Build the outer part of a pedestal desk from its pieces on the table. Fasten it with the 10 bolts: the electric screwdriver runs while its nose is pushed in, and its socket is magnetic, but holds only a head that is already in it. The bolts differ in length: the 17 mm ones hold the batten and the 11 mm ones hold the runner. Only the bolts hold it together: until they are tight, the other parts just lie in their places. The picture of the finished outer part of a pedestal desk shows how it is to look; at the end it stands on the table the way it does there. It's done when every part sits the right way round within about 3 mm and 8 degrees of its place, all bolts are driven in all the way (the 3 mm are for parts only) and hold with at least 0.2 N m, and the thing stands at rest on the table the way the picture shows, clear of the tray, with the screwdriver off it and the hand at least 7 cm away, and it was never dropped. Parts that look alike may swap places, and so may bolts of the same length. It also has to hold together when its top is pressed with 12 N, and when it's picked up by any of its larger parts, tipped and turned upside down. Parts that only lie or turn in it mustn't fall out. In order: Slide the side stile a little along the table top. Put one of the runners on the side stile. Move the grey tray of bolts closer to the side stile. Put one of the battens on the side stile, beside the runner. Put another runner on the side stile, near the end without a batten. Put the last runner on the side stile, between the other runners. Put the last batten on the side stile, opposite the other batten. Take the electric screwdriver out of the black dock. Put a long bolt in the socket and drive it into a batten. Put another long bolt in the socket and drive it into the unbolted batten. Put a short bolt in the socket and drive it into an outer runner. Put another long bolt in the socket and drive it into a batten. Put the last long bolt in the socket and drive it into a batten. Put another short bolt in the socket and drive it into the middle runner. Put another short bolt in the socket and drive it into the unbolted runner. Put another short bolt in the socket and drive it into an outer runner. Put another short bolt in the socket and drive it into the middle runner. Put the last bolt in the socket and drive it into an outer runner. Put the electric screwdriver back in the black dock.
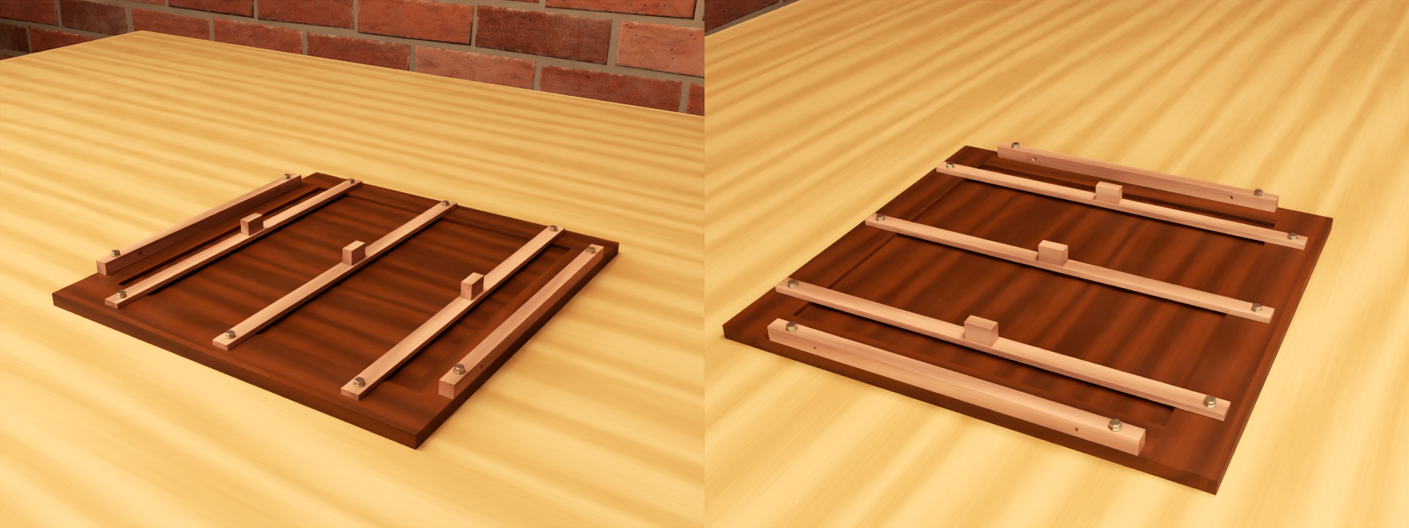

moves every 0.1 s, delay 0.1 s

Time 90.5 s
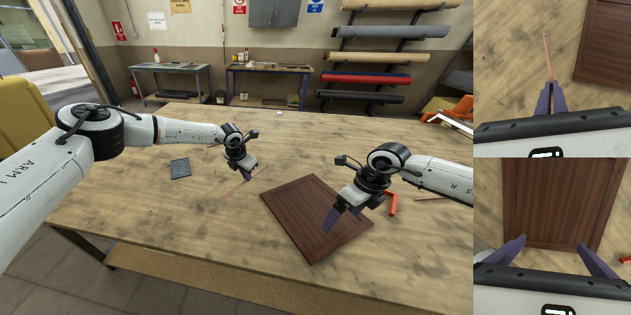C538 R588619319501600505590497543128e624544253 L514625367525594524571498430007e438535310

B526500500
B511500498
R503499496500501500500 L505498498 B501500489
R510499490501503500500 L514498497501502500500 B498500474
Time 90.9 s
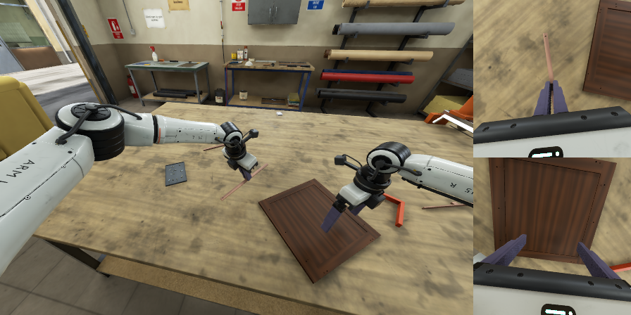C539 R588619319501600504590498544128e624544253 L514626366525594523571498430007e438534310

R518500484500505500500 L527500496500505500500 B499500458
R522501481500506500500 L534501495500506500500 B499500445
R521500481500505500500 L531500495501505500500 B500500438
R516499485500504500500 L524498495501504500500 B500500436
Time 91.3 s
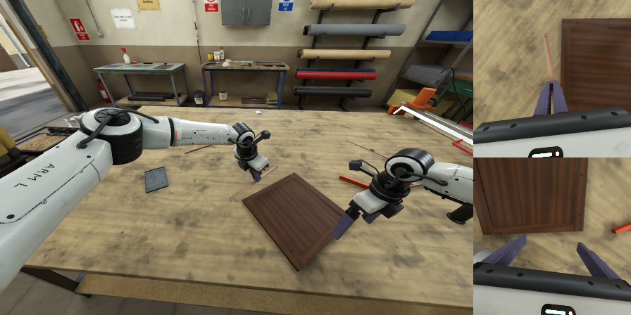C539 R596619312502600504593497536128e628543250 L525626365527594521566498425007e443537310

R508500492 L513500498 B500500439
R500501499 L501500500 B500500447
R493500506500498500500 L489500502500499499500 B501500459
R485499514500496500500 L477500505500496499500 B501500475
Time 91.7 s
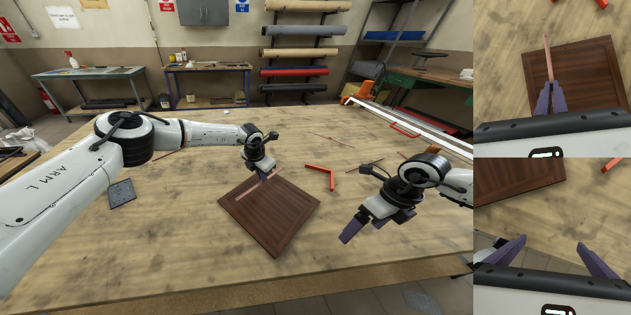C539 R598619310501600504594497534128e630543244 L529625364527594521564498423007e450538310

R479500520499495500500 L468500506500494500500
R477500520499494500500 L466500505500494500500
R481499516500495499500 L472500504499496500500
R490500509501497499500 L485500502499498500500
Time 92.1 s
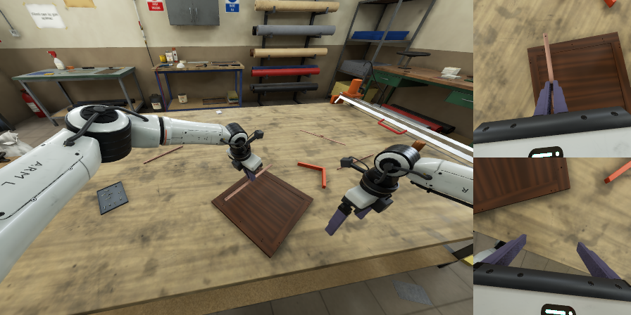C539 R591619317501600504591498541128e626544251 L518626366526594523570498428007e441535311

L495500500500499500500
R500500500
L499500500
R499500501
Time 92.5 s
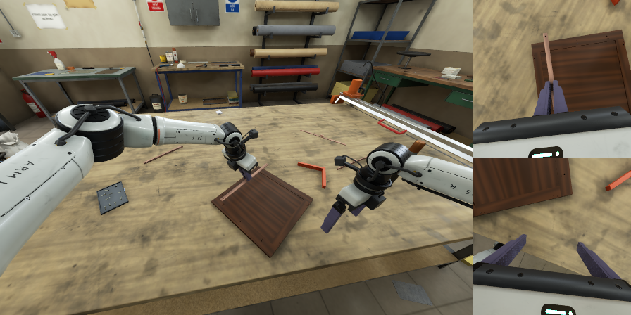C539 R588619319501600504590497543128e625544254 L514626367526594523571498430007e437535311

R500500501
hold
R500500500
L500501500
L498506500
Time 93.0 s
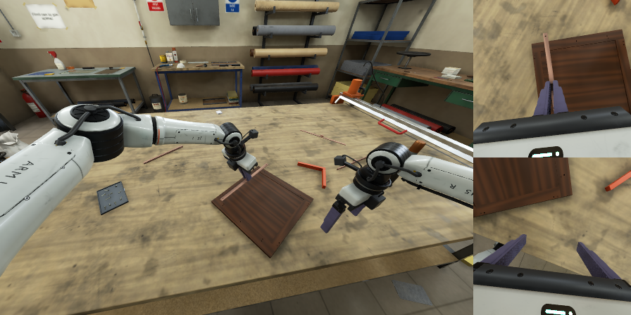C539 R588619319501600504590497543128e624544254 L514626367526594523571498430007e437535311

L496512500
L497515500
L500515500
L501509499500499501500
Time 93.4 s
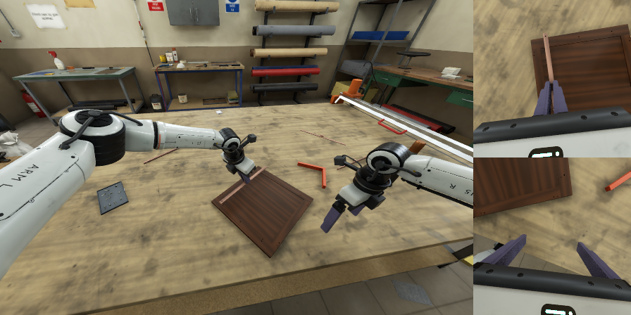C539 R588619319501600504590497543128e625544254 L513631367526594523571498430007e437537311

hold
L500499500
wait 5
L500501500
L499503500
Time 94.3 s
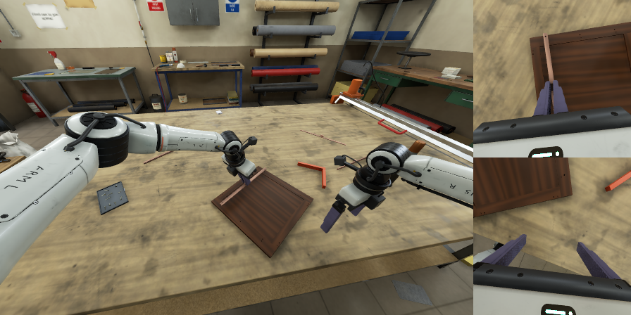C539 R588619319501600504590497543128e624544254 L513632366525594523572498430007e438538311

L499506501
L500508501500501499500
L501507500
L500505501
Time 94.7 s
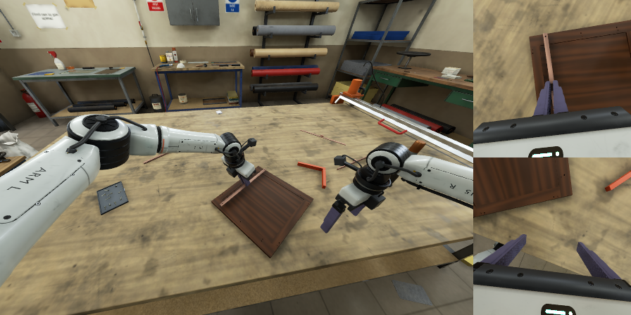C539 R588619319501600504590497543128e624544254 L513635367525594523571498430007e438540311

L500503501
L500503500
L500503500
L500503500
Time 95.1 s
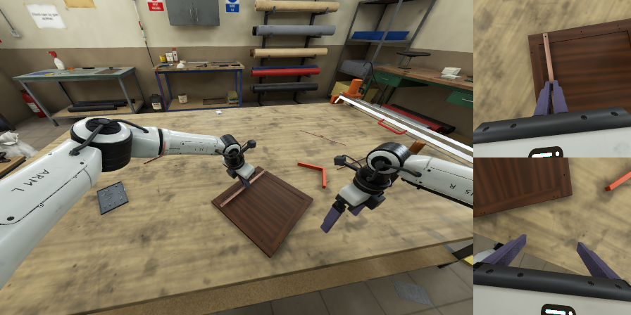C539 R588619319501600504590497543128e624544254 L513636367526594523571498430007e439541311

L500503500
hold
hold
hold
hold
hold
hold
hold
L500503500500500500515
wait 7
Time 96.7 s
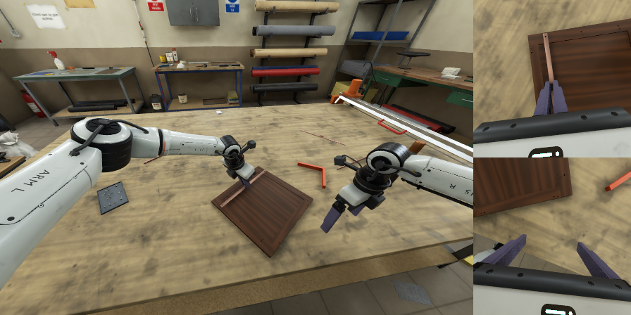C539 R588619319501600504590497543128e624544254 L513636367526594523571498430007e439541311

L500501500
hold
L500498500500500500503
L500492500
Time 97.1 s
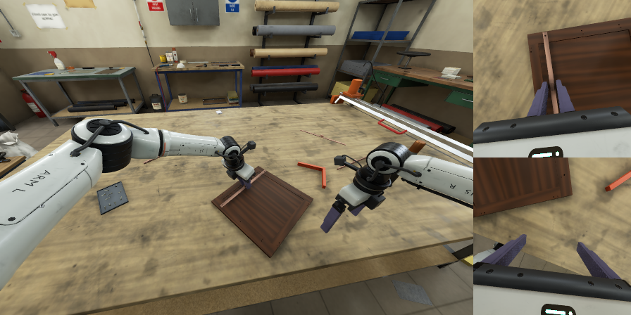C539 R588619319501600504590497543128e624544254 L513637367526594523571498430022e439542311

L500484500500500500504
L500477500
L500472500500500500505
L500467500
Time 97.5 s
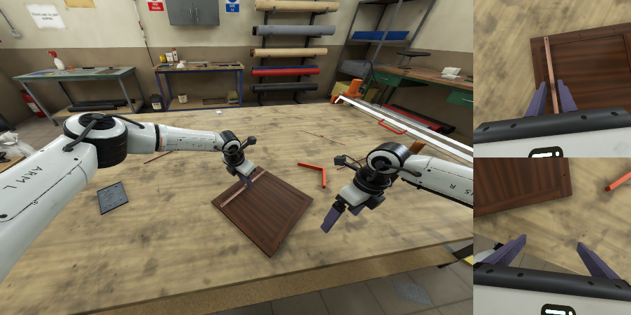C539 R588619319501600504590497543128e624544254 L513632367526594523571498430029e437538311

L499467499
L499479499
hold
hold
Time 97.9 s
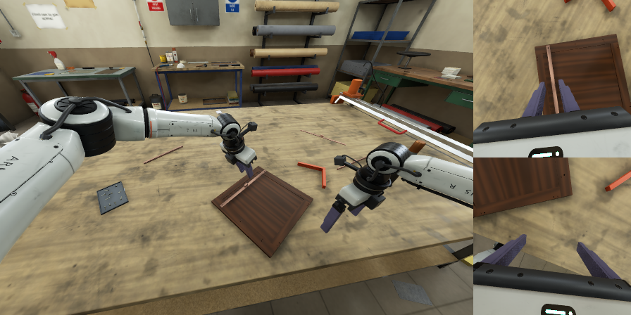C539 R588619319501600504590497543128e624544254 L512618366526594523571498430034e435531311

hold
hold
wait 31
L500500500500500500504
L493500500499498500500
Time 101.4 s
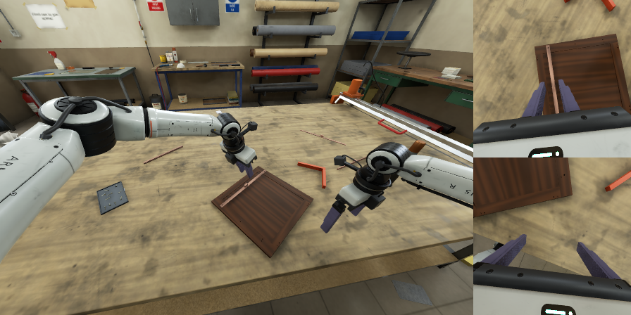C539 R588619319501600504590497543128e624544254 L512618366526594523571498430034e435532311

L482501499498495500512
L468501497496491499500
L456502497494488499507e469494494
L450502497494486499500
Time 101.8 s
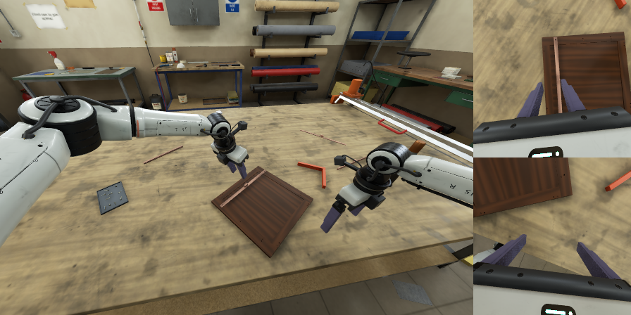C539 R588619319501600504590497543128e624544254 L502619365524595522578494438053e429531310

L448501497494486500508
L448501496493486500500
L449501495494485500507
L449501495494485500500
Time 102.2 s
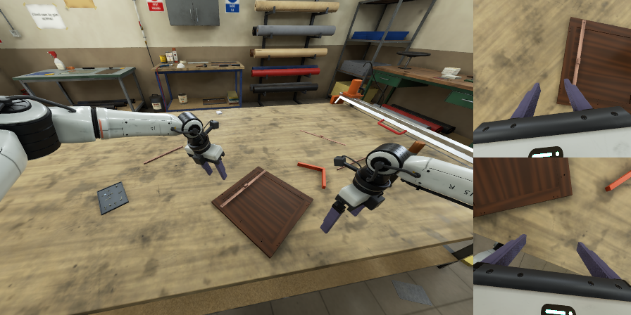C539 R588620319501600504590497543128e624545254 L480619363521596518590488457068e413530305

L450500496494486500507
L450500496494486501500
L450501495495485501508e477497485
L450501495495485501500
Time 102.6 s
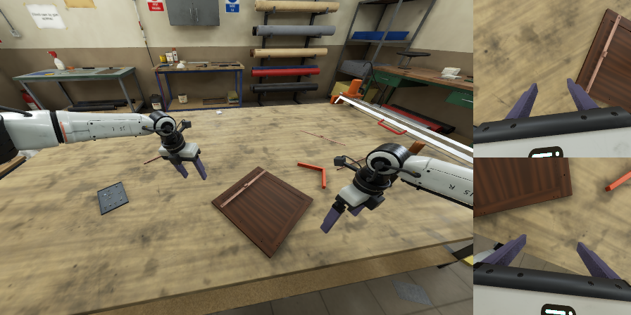C539 R588620319501600504590497543128e624545254 L457619361517598514597486480083e400530298

L450501495495485501507
L449501495495485501500
L449501496495485501508
L449502496495485501500
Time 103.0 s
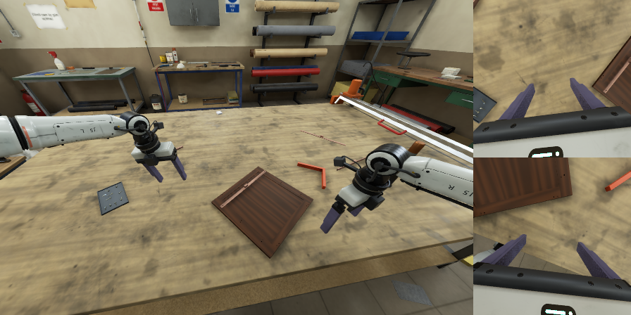C539 R588620319501600504590497543128e624545254 L435620359514599510599486504098e390530291

L450503495496486502507
L449502495496486502500
L449501496496485502507
L449502496496485502500e494500492
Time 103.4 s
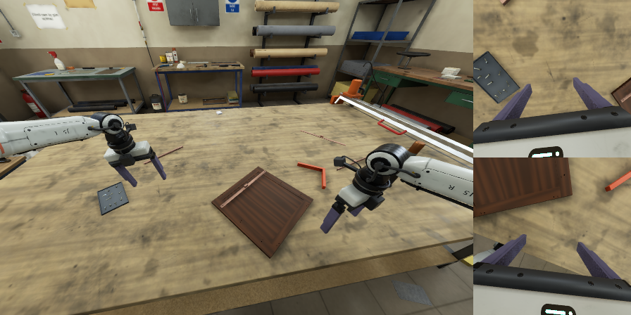C539 R588620319501600504590497543128e624545254 L412621357510599507595488527112e384532284

L449502496496485502508
L449501496497485503500
L449502495497485503508
L449502494497484503500
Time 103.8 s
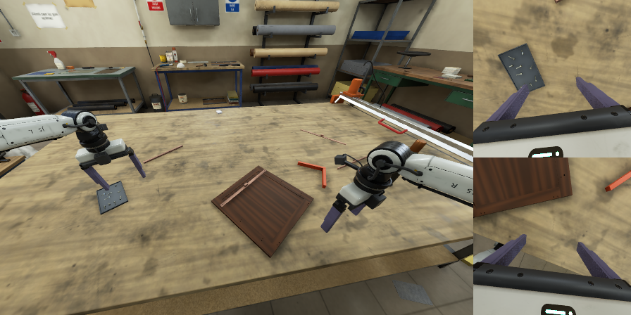C539 R588618319501600504590497543128e625544254 L390620355506600503587493549128e381531281

L450502495497484503500
L462507497497488503500
L481514499
L494514500500499501500
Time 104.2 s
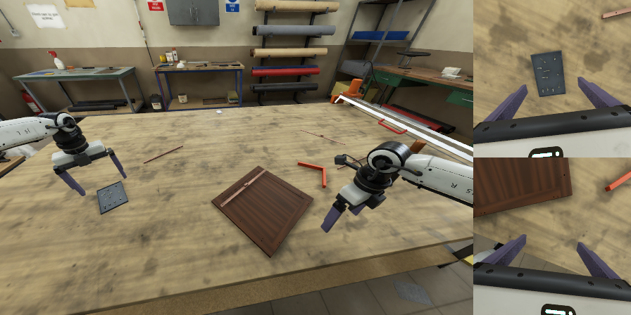C539 R588618319501600504590497543128e625544254 L372622353503600499575498566128e382534282

hold
hold
hold
hold
hold
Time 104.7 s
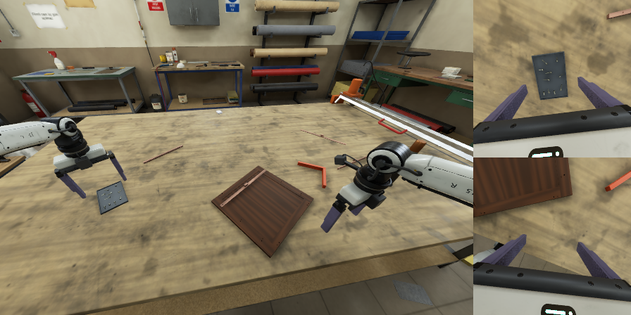C539 R588619319501600504590497543128e624544254 L371625353502600500575498566128e382535283

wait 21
L499500500
hold
hold
hold
hold
hold
hold
hold
hold
hold
hold
hold
hold
hold
hold
hold
hold
hold
L500502500500500500494
L499511501
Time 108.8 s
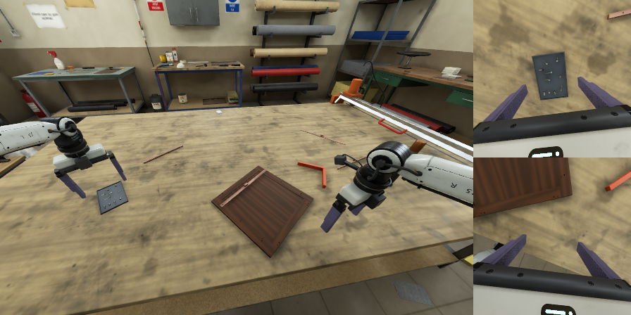C539 R588619319501600504590497543128e624544254 L371625353502600500575498566128e382535283

L498521501500501500490
L499523501
L499519501
L500515501
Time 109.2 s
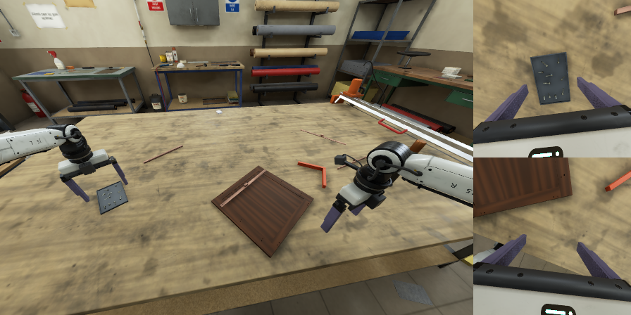C539 R588618319501600504590497543128e625544254 L370632353502600499575499566118e384539285

L499513500
L500511500
L500510499
L500506499
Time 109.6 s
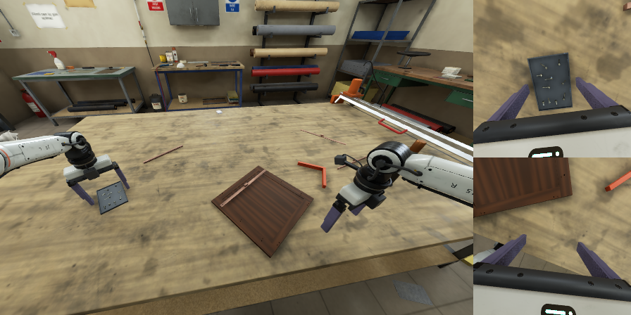C539 R588618319501600504590497543128e625544254 L370638353502600500575498566118e386542287

L500502500
hold
L500500500500500500482
hold
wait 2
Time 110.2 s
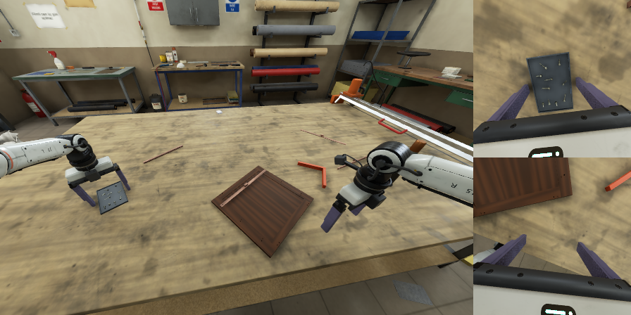C539 R588619319501600504590497543128e624544254 L370640353502600500575498566118e386543287

hold
hold
L500500500500500500460
L500500500500500500460
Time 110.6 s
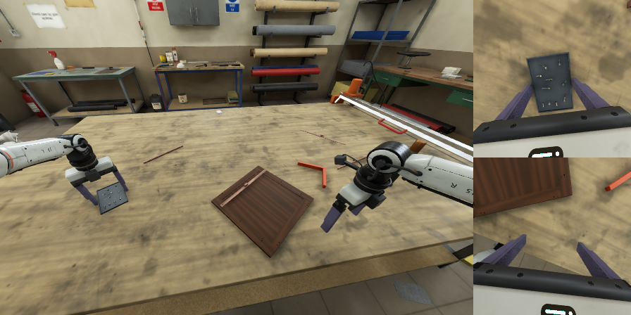C539 R588619319501600504590497543128e624544254 L370640353502600500575498566100e386543287

L500500500500500500490
L500500500500500500490
L500500500500500500490
hold
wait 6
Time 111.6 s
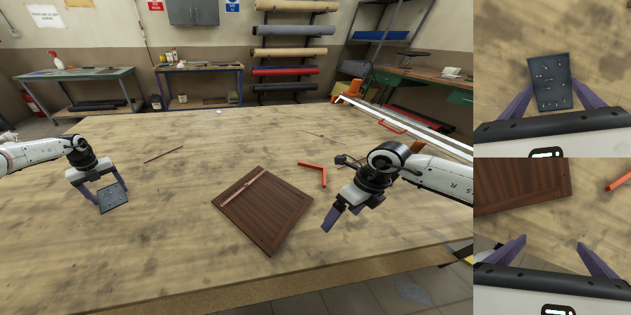C539 R588619319501600504590497543128e624544254 L370640353502600500575498566096e386543287

hold
hold
hold
hold
hold
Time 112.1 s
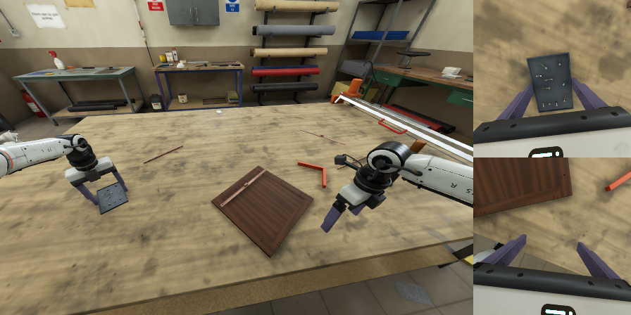C539 R588619319501600504590497543128e625544254 L370640353502600500575499566096e386542287

hold
L501495499e499493499
L503488498
L510482493
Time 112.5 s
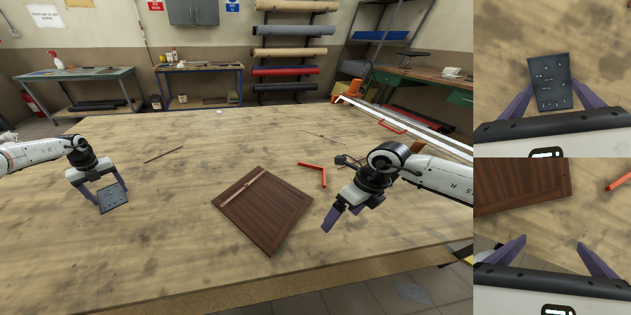C539 R588619319501600504590497543128e625544254 L370640353502600500575499566096e386542286

L518478485e481488478
L524482481
L527489478500501499500
L528494477
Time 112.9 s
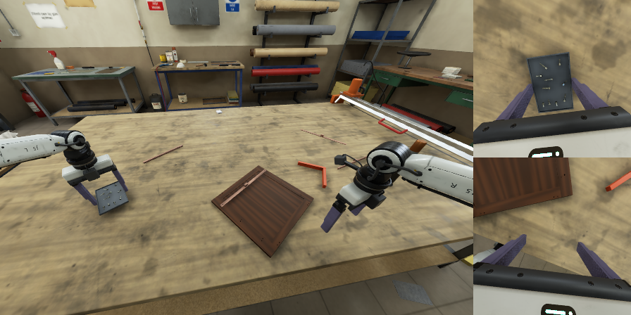C539 R588618319501600504590497543128e625544254 L377633347501600500575499566096e379536278

L527496477
L527496477
L527497477
L527498477
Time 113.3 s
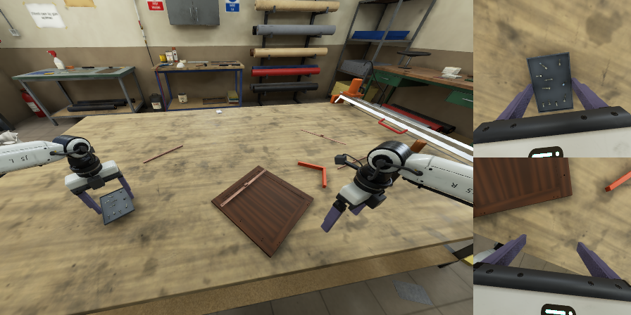C539 R588618319501600504590497543128e625544254 L388633338502600500576499565096e373536269

L527499476
L528498476
L528497476
L528497477
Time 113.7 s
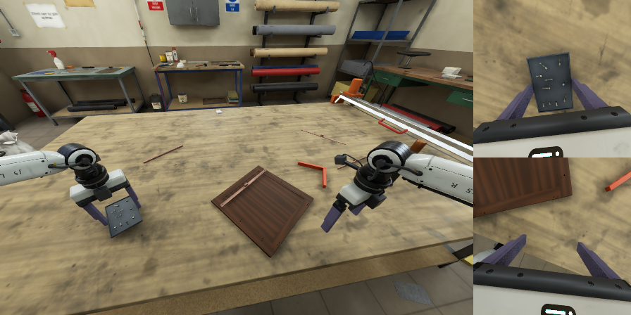C539 R588618319501600504590497543128e625544254 L400633328502600500576499565096e371537263

L527498477500501500500
L527498477
L527498476e500497500
L528498477
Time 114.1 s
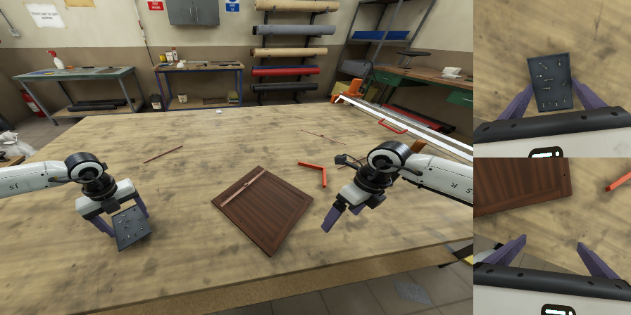C539 R588618319501600504590497543128e625544254 L413633316501600500576499564096e369538260

L528498478
L527497477499501499500
L527497477
L527498477
